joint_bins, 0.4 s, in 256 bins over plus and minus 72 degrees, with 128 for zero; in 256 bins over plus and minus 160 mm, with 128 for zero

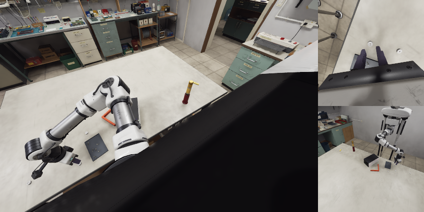R joints 15 91 -109 113 -97 72 -36, 581 281 55, 0 1 -100, 71 70 1, 30. Torso joints 678. Base. Head -32 52. Camera 233 -40 702, 52 -33 -79, -53 -85 0

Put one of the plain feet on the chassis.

126 124 124 126 123 125 129 69 128 128 128 128 128 128
